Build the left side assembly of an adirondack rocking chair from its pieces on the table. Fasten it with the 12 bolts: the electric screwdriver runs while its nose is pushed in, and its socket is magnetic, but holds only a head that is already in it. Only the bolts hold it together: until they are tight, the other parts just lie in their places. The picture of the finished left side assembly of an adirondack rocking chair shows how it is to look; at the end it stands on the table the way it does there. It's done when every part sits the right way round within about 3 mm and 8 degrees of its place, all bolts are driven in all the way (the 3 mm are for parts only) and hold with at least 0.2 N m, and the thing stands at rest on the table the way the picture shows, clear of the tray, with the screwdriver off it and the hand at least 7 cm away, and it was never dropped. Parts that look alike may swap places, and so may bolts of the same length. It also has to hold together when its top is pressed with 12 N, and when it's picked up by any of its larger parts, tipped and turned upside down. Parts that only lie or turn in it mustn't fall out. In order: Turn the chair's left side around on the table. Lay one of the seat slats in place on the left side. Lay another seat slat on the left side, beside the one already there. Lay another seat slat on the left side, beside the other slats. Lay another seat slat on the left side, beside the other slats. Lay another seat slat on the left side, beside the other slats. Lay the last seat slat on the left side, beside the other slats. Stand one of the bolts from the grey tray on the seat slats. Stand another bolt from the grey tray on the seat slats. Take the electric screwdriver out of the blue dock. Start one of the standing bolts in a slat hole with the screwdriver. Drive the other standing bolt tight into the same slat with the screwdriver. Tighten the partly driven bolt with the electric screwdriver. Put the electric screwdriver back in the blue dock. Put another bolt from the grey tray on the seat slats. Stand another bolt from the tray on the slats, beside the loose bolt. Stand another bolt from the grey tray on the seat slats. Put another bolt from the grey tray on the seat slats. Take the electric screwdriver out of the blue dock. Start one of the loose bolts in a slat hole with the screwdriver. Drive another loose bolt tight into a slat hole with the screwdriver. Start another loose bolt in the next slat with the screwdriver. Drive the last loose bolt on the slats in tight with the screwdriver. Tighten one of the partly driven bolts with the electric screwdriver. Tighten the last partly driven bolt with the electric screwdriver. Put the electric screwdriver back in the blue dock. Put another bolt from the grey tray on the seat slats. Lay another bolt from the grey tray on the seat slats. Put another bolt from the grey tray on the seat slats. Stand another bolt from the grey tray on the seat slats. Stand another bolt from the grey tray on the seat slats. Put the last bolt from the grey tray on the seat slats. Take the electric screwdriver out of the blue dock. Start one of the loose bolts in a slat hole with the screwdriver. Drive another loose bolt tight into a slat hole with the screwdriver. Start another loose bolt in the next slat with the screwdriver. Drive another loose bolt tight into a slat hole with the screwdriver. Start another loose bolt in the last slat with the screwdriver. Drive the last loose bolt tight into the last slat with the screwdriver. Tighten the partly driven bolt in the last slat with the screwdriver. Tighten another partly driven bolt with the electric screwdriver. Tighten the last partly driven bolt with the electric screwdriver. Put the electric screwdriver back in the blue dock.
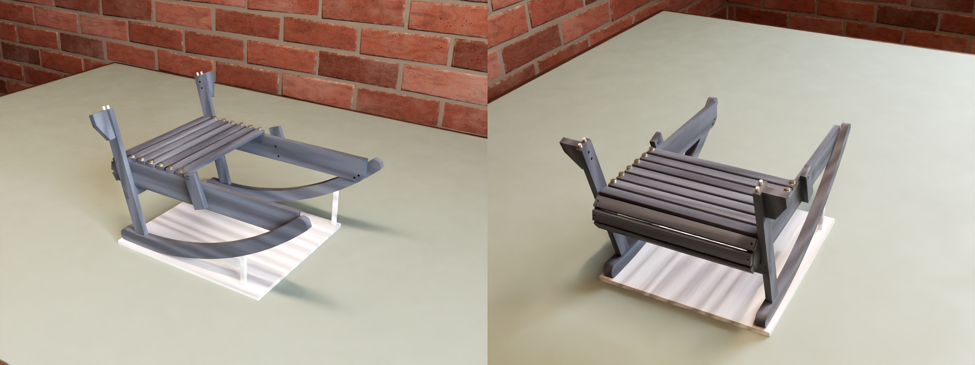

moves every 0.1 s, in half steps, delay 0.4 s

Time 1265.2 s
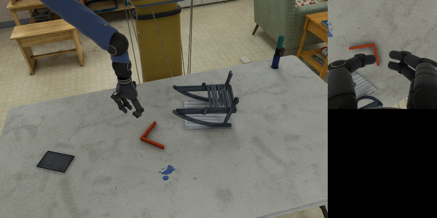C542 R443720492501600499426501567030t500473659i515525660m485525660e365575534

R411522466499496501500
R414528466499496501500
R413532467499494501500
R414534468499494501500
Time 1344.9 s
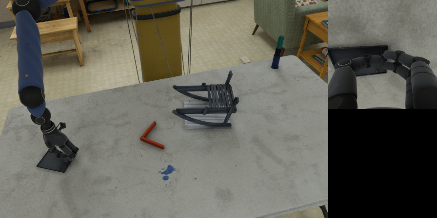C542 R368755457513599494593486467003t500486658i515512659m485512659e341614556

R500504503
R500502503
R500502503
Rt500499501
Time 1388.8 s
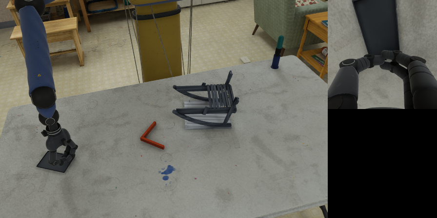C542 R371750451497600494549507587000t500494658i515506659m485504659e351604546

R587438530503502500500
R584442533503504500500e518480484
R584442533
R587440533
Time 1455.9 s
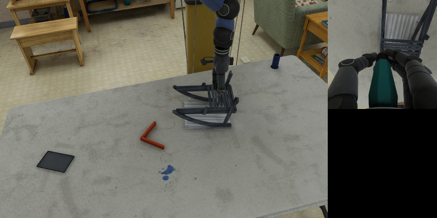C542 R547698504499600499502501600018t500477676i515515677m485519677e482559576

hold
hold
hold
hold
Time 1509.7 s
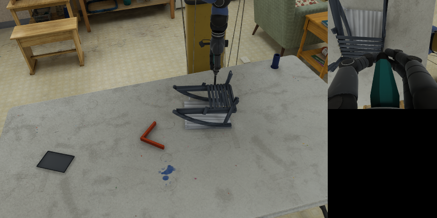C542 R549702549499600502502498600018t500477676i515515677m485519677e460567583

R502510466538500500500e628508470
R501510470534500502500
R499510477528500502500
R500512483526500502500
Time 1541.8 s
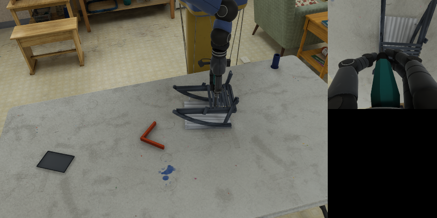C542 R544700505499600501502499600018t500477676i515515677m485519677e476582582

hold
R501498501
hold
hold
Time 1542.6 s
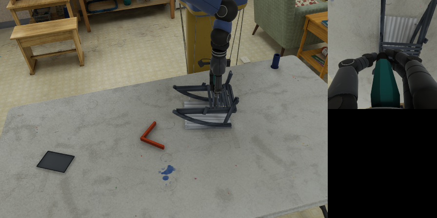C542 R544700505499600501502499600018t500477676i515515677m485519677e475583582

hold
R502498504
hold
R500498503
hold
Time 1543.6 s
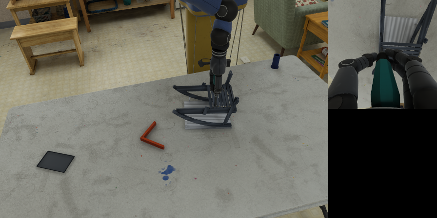C542 R544700505499600501502499600017t500477676i515515677m485519677e475583582

hold
hold
hold
hold
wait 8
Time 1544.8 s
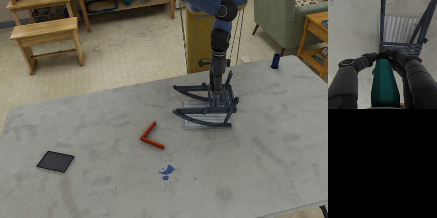C542 R544700505499600501502499600017t500477676i515515677m485519677e475583582

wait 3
R503502503
R503504503
Ri500485494
R500502503
hold
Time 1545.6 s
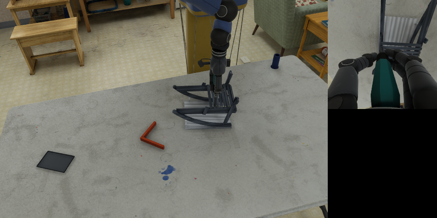C542 R544700505499600501502499600017t500477676i515515677m485519677e475583582

hold
R501502501
hold
hold
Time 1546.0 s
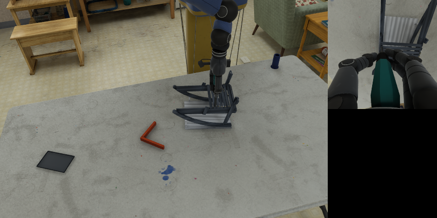C542 R544701505499600501502499600017t500477676i515515677m485519677e476583582

hold
R502502504
hold
hold
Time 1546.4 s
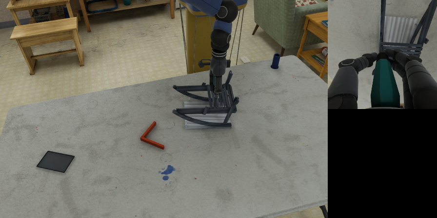C542 R544701505499600501502499600017t500477676i515515677m485519677e476583582

hold
hold
hold
hold
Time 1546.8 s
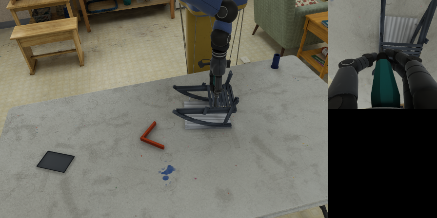C542 R544701505499600501502499600017t500477676i515515677m485519677e476583582

hold
hold
hold
hold
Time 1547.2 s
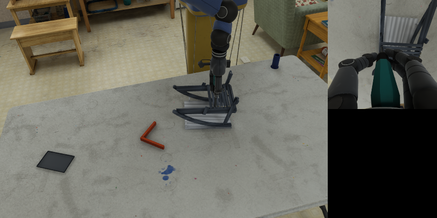C542 R544701505499600501502499600017t500477676i515515677m485519677e476583582

hold
hold
hold
hold
hold
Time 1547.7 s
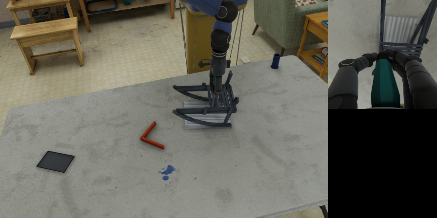C542 R544701505499600501502499600017t500477676i515515677m485519677e476583582

hold
hold
hold
hold
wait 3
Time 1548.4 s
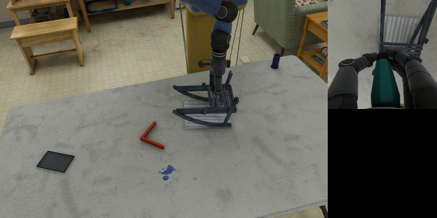C542 R544701505499600501502499600017t500477676i515515677m485519677e476583582

hold
hold
hold
hold
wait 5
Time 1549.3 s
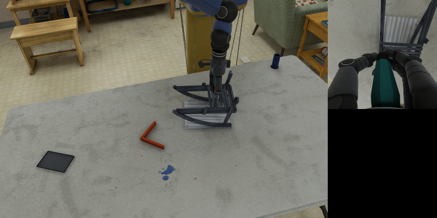C542 R544701505499600501502499600017t500477676i515515677m485519677e476583582

R501498501
R500496508494500500500
R502498524479500502500
R501502537466500501500
R501502542460500498500
R501506542460500498500e438502524
R503508541460500498500
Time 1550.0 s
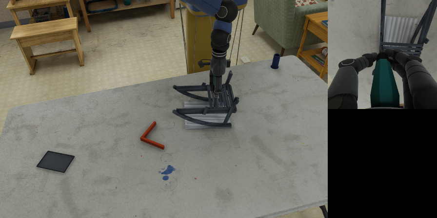C542 R544701505499600499502501600017t500477676i515515677m485519677e474583582

R504510540459500500500
R505512538462500500500
R502510532467500499500
R502500518482500499500
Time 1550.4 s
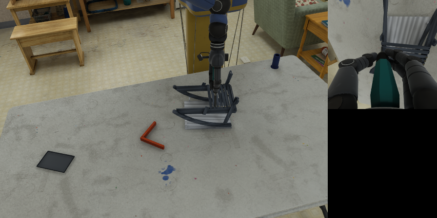C542 R544701512498596472502528596017t500477676i515515677m485519677e460581588

R503492508
R503488503
hold
hold
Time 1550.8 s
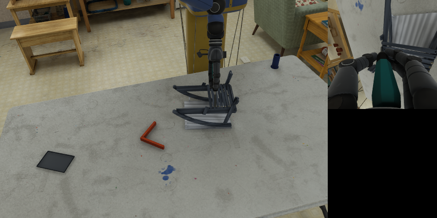C542 R545704518497586449502551586018t500477676i515515677m485519677e454584591

R502494504
hold
hold
hold
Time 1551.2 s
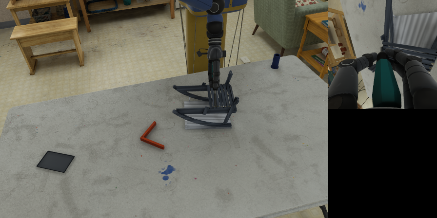C542 R545703519497583445502555583018t500477676i515515678m485519677e453583591

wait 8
R502492504
R503490506
R505486510503500500500e501492501
R507484513508500500500
R513478518514500500500
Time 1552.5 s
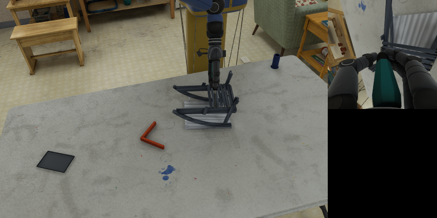C542 R545703520498583445502555583018t500477676i515515678m485519677e453583591

R518476522518500501500
R522476529524500501500
R528478532530500501500i500484493
R531478535535500500500
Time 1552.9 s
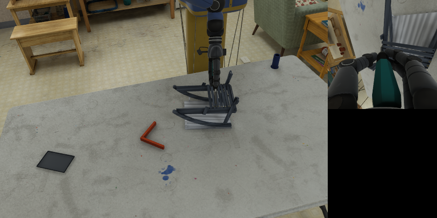C542 R546701521498585447502553585018t500477676i515515678m485519677e454581591

R532478536538500500500
R532478533535500500500e539490488
R528480532533500501500
R525482526528500499500
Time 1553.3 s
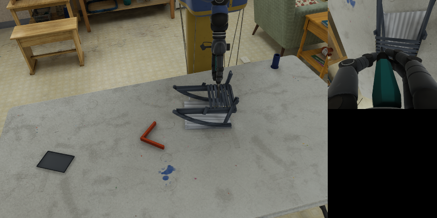C542 R549698526498591459502541591018t500477676i515515678m485519677e457578590

R519486524524500501500
R515490517516500501500
R510492512510500501500
R506494508506500500500
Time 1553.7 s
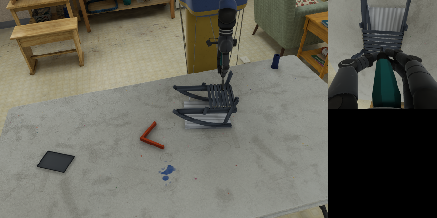C542 R557695534499599487502513599018t500477676i515515677m485519677e465575588

hold
hold
hold
hold
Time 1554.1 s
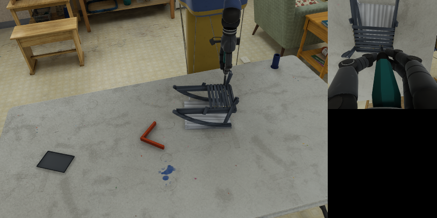C542 R560693537499600500502500600018t500477676i515515677m485519677e470576586

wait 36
R500498503
R500504503
R499512501
R497520503501500499500
R497522503
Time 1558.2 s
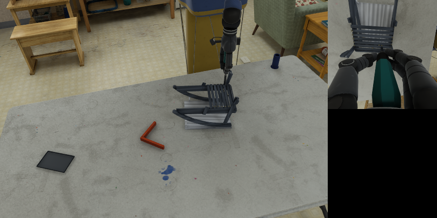C542 R560693538499600501502499600018t500477676i515515677m485519677e470576586

R499518501
R499510501500500500500
R500504503
R502502504
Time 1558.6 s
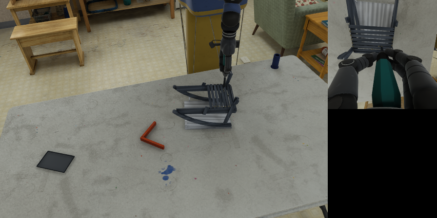C542 R559698538499600502502498600018t500477676i515515677m485519677e469578585

R503502503
R503502503
R503500503
R502502504
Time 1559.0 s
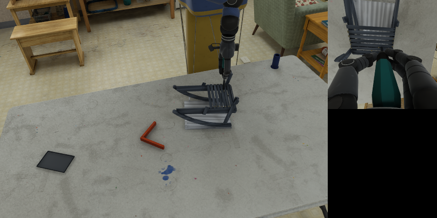C542 R559701537500600502502498600018t500477676i515515677m485519677e469580585

hold
R502502504
hold
hold
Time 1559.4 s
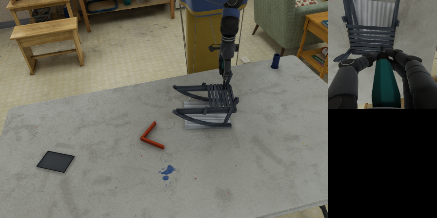C542 R559702537499600502502498600017t500477676i515515677m485519677e469581585

hold
hold
hold
hold
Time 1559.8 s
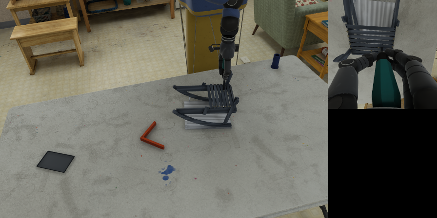C542 R559702538499600501502499600017t500477676i515515677m485519677e469581585

hold
hold
hold
hold
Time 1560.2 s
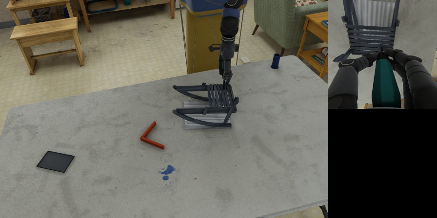C542 R559702538499600501502499600017t500477676i515515677m485519677e469581585

hold
hold
hold
hold
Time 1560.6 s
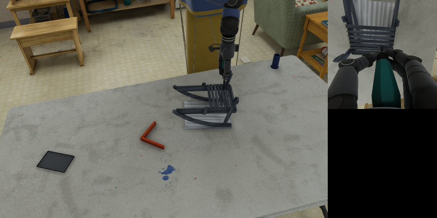C542 R559702538499600501502499600017t500477676i515515677m485519677e469581585

hold
R503498503
R503494503e503498500
R502490504
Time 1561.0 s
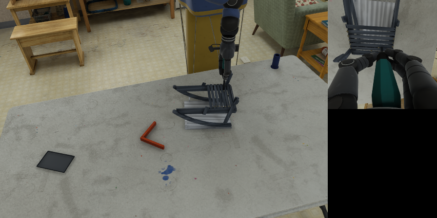C542 R559702538499600501502499600017t500477676i515515677m485519677e469581585

R502484504
R500476503
R500470503
R499470504
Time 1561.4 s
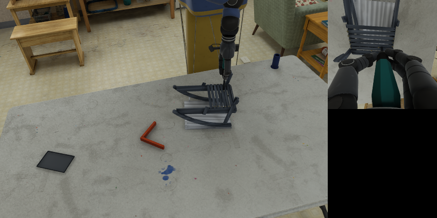C542 R559701537499600502502498600017t500477676i515515677m485519677e470580585

R489474512
R478478520
R467482529
R460486536e455496518
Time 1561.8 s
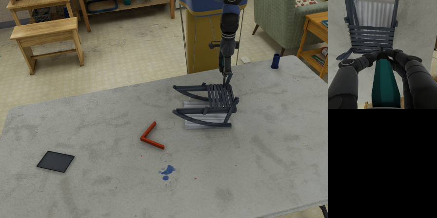C542 R559697538500600502502498600017t500477676i515515677m485519677e469579586

R456490538
R460492536
R471496528
R485496516
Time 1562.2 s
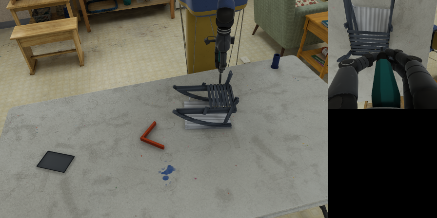C542 R553694542500600501502499600017t500477676i515515677m485519677e463577588

R496496510
hold
hold
hold
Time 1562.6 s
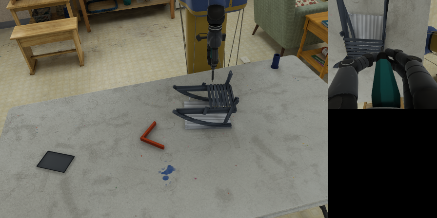C542 R545693549500600501502499600017t500477676i515515677m485519677e453576593

hold
hold
hold
hold
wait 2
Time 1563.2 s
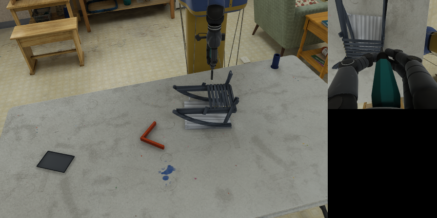C542 R545693549500600502502498600017t500477676i515515677m485519677e452577593

hold
hold
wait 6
Rm500484494
hold
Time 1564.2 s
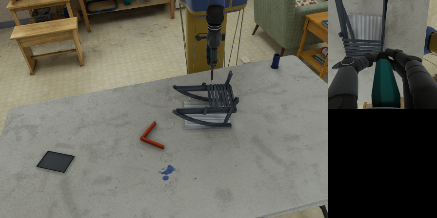C542 R545693549500600502502498600017t500477676i515515677m485519677e453577593

hold
hold
hold
hold
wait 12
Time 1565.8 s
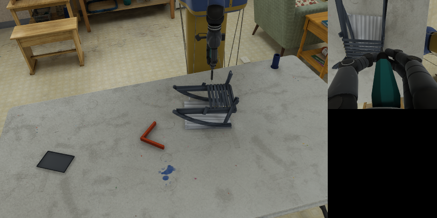C542 R545693549500600502502498600017t500477676i515515677m485519677e452577593

hold
hold
hold
hold
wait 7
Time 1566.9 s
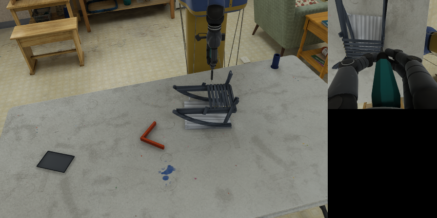C542 R545693549500600502502498600017t500477676i515515677m485519677e452577593

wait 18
R501496501
R500500503
R500508503
R500514503
R500512503
